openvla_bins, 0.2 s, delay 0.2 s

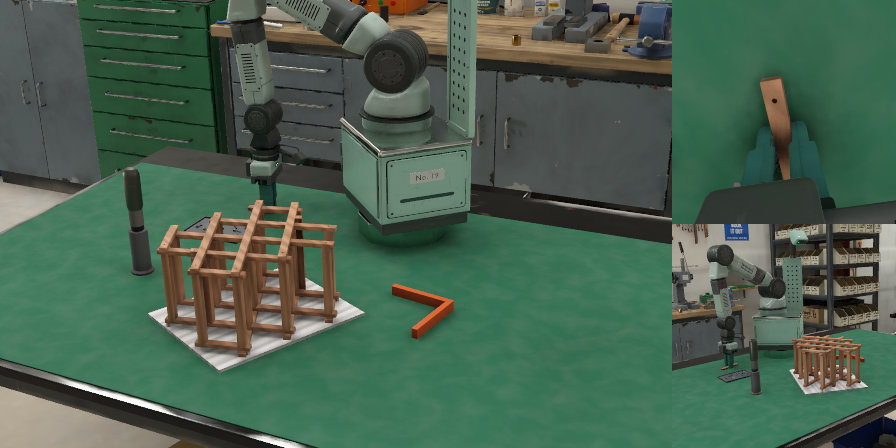R -159 -42 2342, 3 92 40, 23 -39 89, 13. Camera 896, -3 -92 -40

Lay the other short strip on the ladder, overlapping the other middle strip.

128 126 127 128 128 128 0
